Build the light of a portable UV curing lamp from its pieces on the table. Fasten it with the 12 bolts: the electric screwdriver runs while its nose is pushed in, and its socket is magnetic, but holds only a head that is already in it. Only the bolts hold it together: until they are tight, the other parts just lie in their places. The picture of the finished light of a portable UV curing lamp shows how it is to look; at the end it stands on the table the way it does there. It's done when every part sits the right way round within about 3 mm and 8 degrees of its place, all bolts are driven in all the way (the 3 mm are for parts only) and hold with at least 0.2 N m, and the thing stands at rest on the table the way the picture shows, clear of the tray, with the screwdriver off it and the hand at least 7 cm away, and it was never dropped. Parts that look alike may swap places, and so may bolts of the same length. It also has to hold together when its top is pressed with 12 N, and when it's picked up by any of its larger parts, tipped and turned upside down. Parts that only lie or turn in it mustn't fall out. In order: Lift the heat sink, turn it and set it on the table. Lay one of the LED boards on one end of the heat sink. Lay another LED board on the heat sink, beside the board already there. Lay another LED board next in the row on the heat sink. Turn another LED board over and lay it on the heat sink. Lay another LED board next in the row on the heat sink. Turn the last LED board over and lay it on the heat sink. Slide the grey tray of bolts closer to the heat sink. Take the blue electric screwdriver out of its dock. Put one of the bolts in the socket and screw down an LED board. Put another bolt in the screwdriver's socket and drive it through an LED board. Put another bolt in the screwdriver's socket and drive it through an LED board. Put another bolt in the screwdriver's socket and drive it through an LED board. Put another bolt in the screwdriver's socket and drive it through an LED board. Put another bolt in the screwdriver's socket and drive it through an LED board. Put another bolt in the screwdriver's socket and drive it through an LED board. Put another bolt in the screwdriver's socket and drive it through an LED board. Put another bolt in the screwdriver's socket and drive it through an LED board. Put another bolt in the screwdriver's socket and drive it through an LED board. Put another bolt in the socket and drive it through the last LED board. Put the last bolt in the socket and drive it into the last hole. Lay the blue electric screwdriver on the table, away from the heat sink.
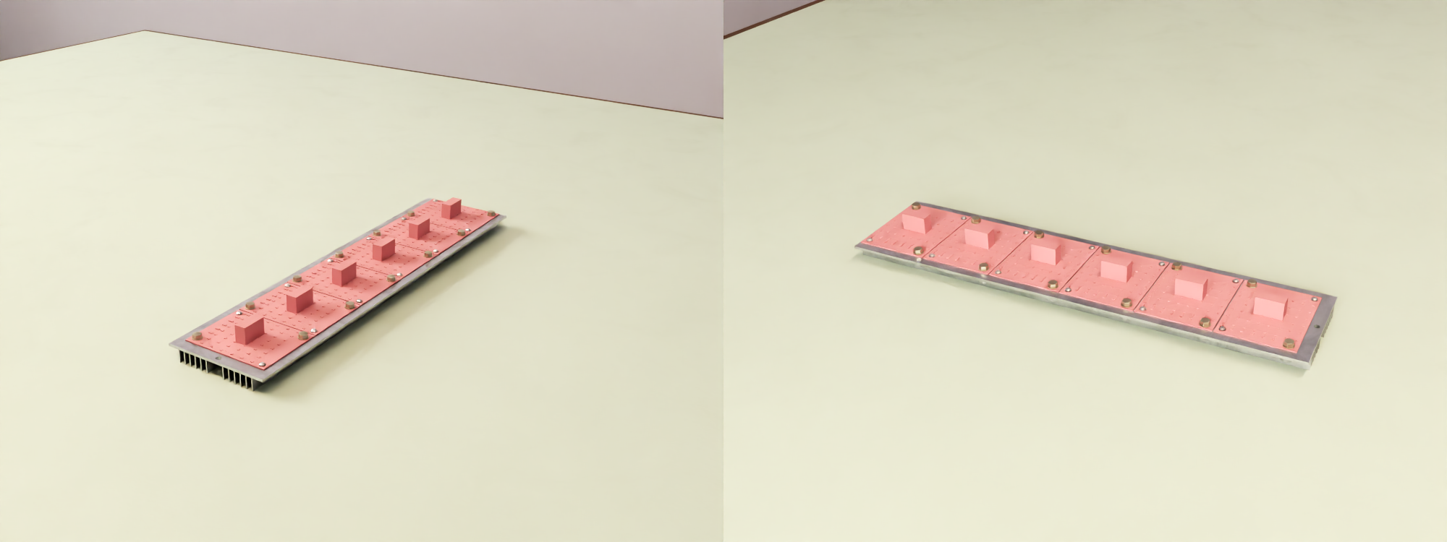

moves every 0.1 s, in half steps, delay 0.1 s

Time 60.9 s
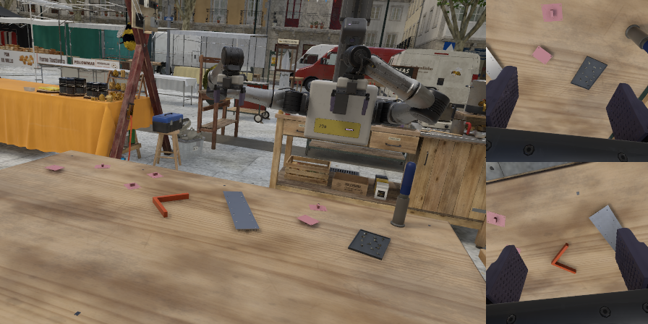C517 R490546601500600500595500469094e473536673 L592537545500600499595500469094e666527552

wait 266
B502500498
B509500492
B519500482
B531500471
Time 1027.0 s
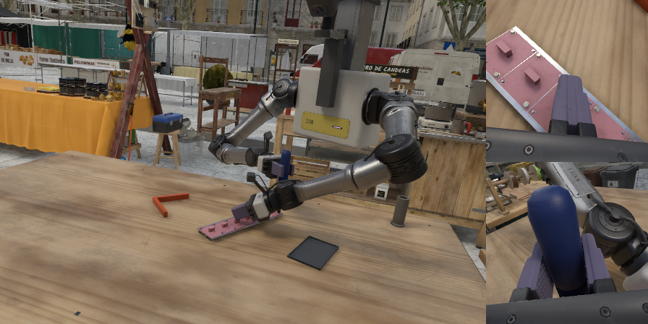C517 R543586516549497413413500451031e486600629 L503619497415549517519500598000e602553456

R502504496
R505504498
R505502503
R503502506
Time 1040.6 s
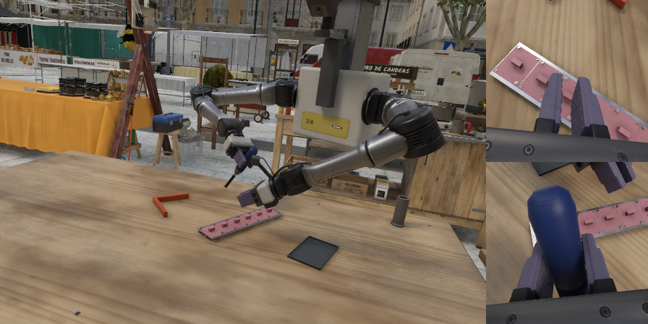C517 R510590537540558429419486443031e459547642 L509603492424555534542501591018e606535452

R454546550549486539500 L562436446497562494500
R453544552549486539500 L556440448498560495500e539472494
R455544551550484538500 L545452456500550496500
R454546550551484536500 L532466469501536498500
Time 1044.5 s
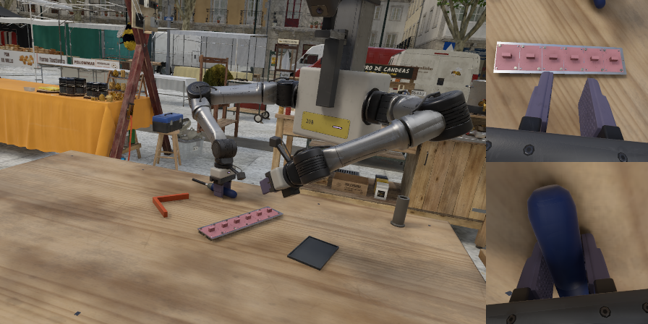C517 R490628560502600499441500419031e457543625 L524587478455559567583500555030e619524450

hold
hold
R504502502500500500516
R504496502
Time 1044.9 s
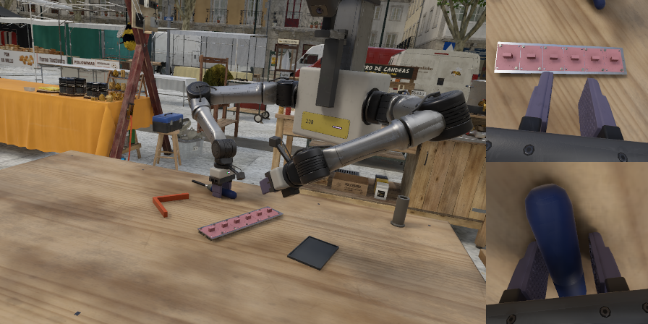C517 R490628559502600498441500419044e457543625 L524587477455559567583500555030e619524450

R502486501
R500472500
R499458502
R499440502
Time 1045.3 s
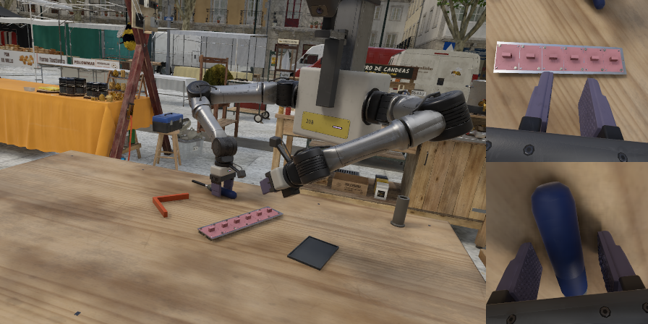C517 R490626560502600498441500419060e457542625 L524587478455559567583500555030e619524450

R502422501
R503416499
R501418498
R498438499
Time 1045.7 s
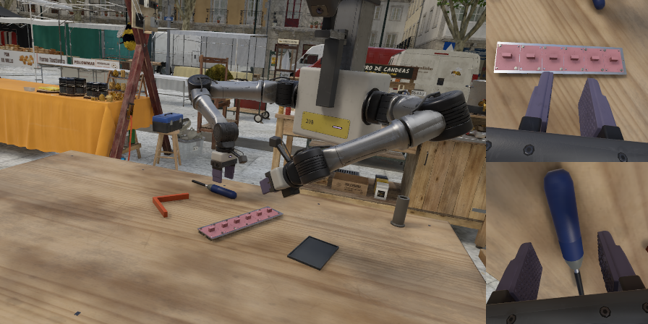C517 R490611560501600498441499419060e457535629 L524587478455559567583500555030e619524450

R500460500
R500482500
hold
hold
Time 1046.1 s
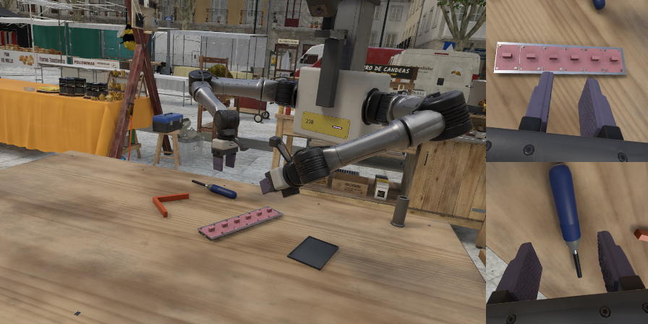C517 R490601560502600498441499419060e457530631 L524587478455559567583500555030e619524450

hold
R500500500
hold
hold
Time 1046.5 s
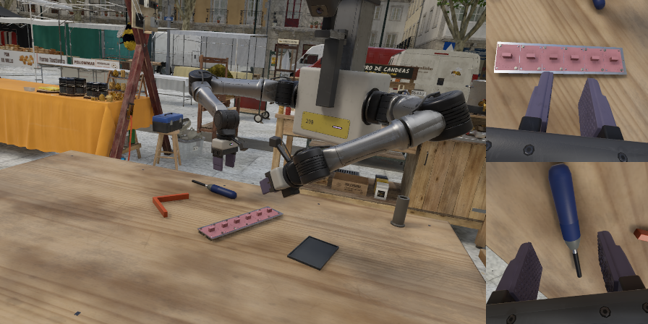C517 R490601560502600498441500419060e457530631 L524587478455559567583500555030e619524450

hold
hold
hold
hold
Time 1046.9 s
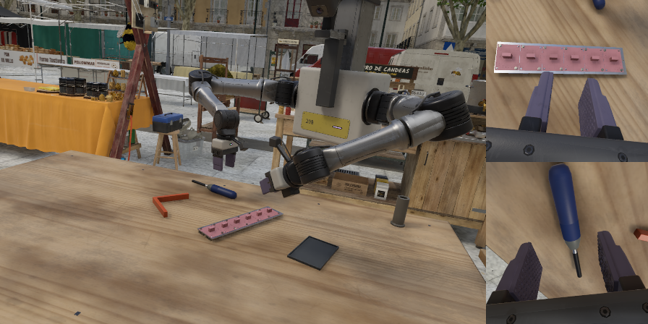C517 R490601560502600498441500419060e457530631 L524587478455559567583500555030e619524450

done
